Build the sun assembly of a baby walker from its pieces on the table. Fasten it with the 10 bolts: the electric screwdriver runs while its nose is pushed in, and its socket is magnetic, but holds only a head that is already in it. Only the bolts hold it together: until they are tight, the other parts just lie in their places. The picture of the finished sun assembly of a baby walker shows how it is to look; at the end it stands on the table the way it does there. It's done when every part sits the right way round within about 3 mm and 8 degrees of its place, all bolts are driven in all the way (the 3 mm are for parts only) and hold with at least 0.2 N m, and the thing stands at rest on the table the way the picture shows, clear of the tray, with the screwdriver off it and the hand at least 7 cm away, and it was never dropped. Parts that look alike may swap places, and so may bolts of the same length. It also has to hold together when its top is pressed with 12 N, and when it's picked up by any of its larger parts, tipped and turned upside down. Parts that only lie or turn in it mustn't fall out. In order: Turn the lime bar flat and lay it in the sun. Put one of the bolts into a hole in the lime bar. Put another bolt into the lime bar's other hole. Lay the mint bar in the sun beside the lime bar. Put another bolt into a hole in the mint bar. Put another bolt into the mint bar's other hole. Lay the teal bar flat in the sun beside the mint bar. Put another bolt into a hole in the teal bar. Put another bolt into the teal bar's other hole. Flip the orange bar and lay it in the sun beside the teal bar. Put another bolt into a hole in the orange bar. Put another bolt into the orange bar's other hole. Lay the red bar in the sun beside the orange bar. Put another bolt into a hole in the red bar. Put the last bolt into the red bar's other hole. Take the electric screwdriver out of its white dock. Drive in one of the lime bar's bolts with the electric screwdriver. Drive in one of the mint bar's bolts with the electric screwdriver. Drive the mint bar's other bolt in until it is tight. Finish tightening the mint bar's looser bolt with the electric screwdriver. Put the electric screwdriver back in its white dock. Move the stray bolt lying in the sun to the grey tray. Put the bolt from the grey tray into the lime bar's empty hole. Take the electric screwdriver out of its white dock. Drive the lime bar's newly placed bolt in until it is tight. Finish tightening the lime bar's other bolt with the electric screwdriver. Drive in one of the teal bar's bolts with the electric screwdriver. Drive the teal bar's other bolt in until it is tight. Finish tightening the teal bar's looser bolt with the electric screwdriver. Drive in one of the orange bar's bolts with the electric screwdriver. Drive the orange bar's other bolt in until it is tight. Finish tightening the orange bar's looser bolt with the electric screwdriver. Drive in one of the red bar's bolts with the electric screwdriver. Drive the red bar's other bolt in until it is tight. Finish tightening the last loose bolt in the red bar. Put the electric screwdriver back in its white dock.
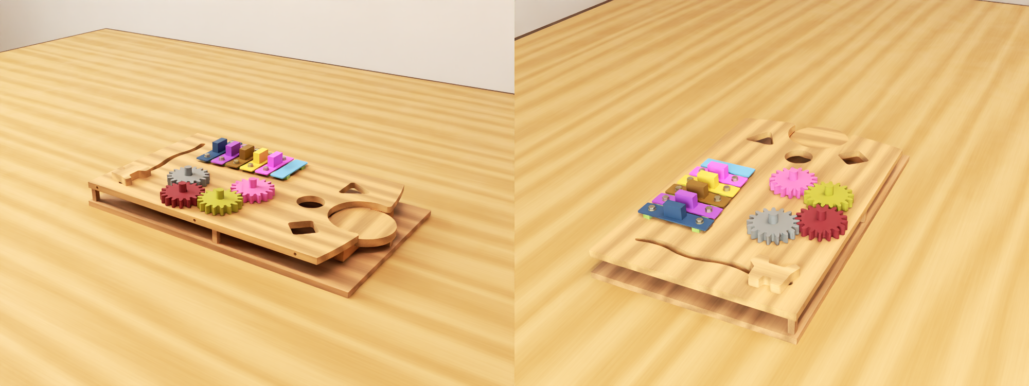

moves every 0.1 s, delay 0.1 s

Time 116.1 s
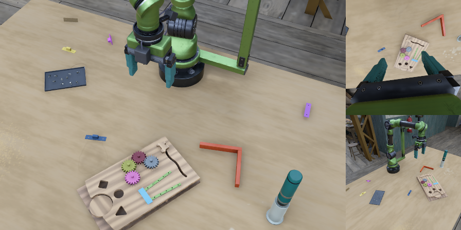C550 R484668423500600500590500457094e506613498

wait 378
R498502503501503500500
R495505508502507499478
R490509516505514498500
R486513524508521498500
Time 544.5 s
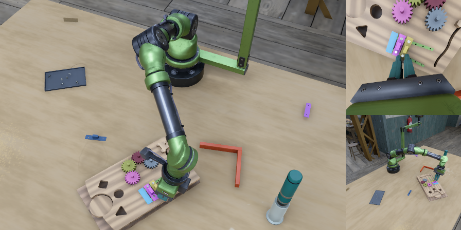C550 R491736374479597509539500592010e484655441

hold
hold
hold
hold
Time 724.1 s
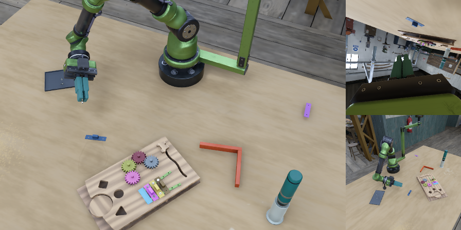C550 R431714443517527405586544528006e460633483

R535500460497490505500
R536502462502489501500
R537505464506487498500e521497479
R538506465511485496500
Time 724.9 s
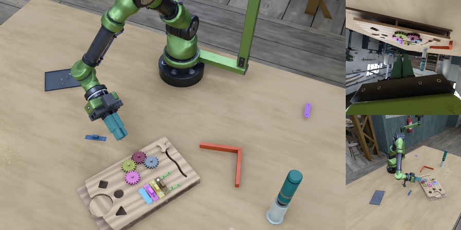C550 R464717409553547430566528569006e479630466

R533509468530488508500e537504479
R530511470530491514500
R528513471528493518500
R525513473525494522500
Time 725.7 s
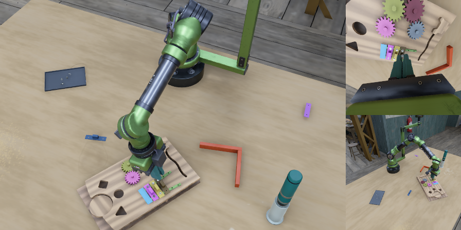C550 R489727383517599501547491588006e512640447

R518501481506498526500
R514502487502499519500
R508506493501499510500
R504507497501499504500
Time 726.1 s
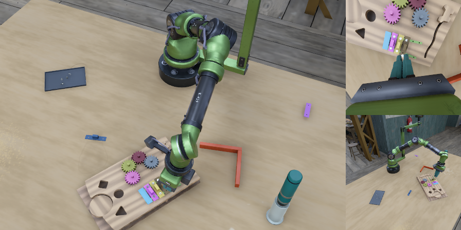C550 R495728376483598510547499588006e528651442

R502506499500500501500
hold
R500502500500500500500
hold
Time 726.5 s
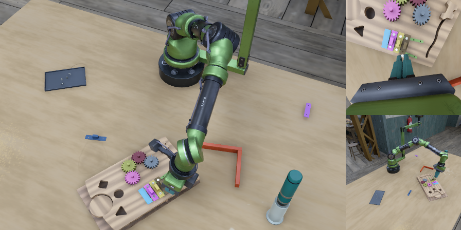C550 R496730376481598511547500588006e530653442

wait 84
R499501500
R498506501
R497509502
R497509502
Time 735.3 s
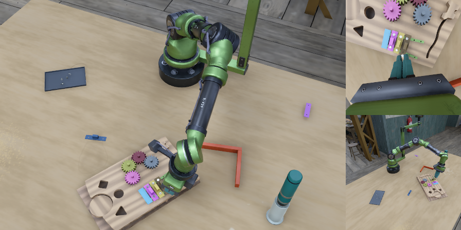C550 R496731376480597511547500588006e530654441

R498507502
R499505501
R500503500
R501503500
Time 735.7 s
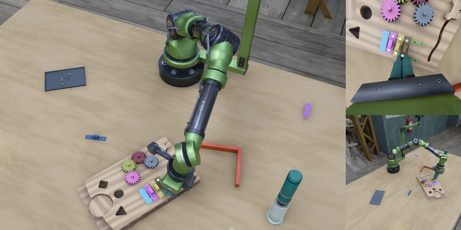C550 R495735377480597511547500588006e530655441

R500503500
hold
R500500500
hold
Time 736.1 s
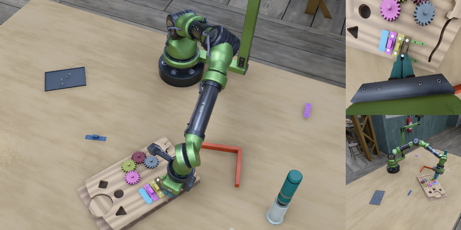C550 R495736377480597511547500588006e530655441

hold
hold
hold
hold
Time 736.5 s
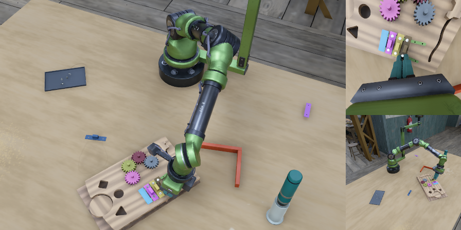C550 R495735377480597511547500588006e530655441

hold
hold
hold
hold
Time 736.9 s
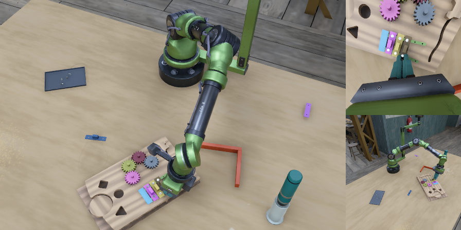C550 R495735377480597511547500588006e530655441

hold
hold
hold
hold
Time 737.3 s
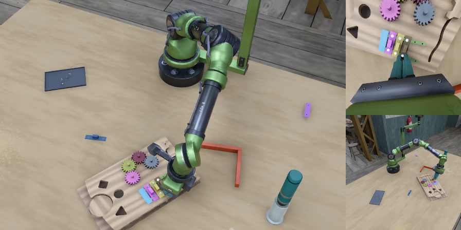C550 R495735377480597511547500588006e530655441

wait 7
R500500500500500500515
R500500500500500500504
hold
hold
hold
hold
hold
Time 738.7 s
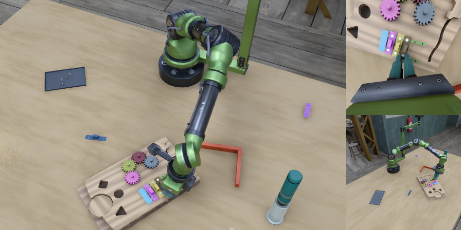C550 R495735377480597511547500588010e530655441

hold
hold
hold
hold
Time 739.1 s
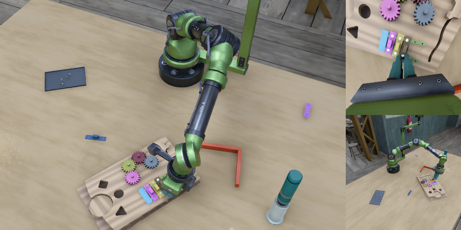C550 R495735377480597511547500588010e530655441

hold
hold
hold
hold
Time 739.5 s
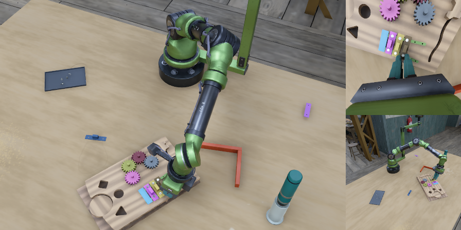C550 R495735377480597511547500588010e530655441

hold
hold
hold
hold
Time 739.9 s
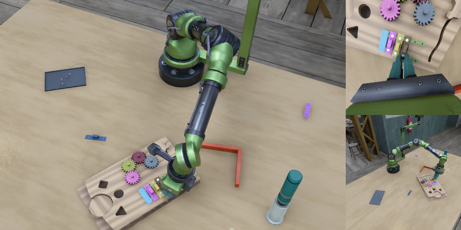C550 R495735377480597511547500588010e530655441

hold
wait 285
R500499500
R500493500
R501487500500500499540
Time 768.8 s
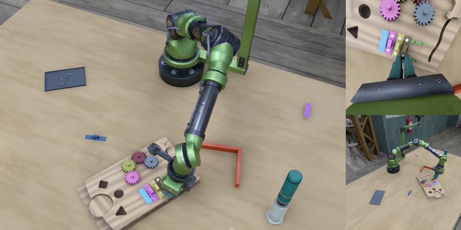C550 R495735377480597511547500588010e530655441

R507486501499495493540
R514488502497490485540
R522491502494485478540
R528494503492481474540
